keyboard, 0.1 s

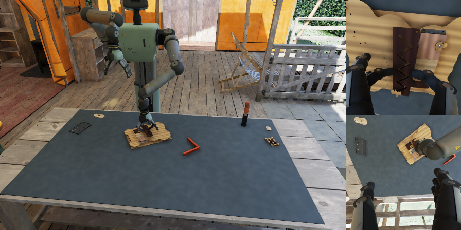R -338 474 1277, 0 100 0, 99 0 -11, 126, tips 0 -75 145, 23 74 147, 0 74 147, -23 74 147. L -197 935 1337, 3 100 2, -91 3 -41, 35, tips 0 27 129, 23 -77 145, 0 -26 131, -23 -78 145. Base. Camera 987, 0 52 86, 100 0 0

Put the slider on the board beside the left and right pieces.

L> a1 f4 x15 thumb 0 1 1 middle 0 -1 1
